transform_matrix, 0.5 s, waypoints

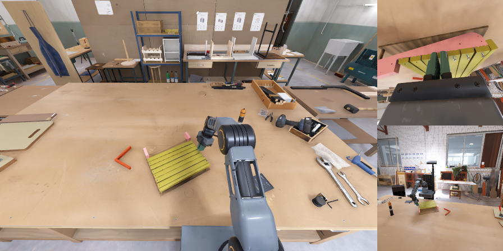R 593 95 840, -17 29 -94, -86 -51 0, 6. Base. Camera 25 167 1507, 76 1 -65, 1 -100 0
matrix: 0.475 -0.863 -0.174 0.593 -0.812 -0.506 0.290 0.095 -0.338 0.004 -0.941 0.840; gripper: 0.006
base: 0.000 0.000 0.000

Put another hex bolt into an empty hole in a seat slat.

matrix: 0.463 -0.867 -0.181 0.594 -0.820 -0.497 0.285 0.093 -0.337 0.016 -0.941 0.834; gripper: 0.000
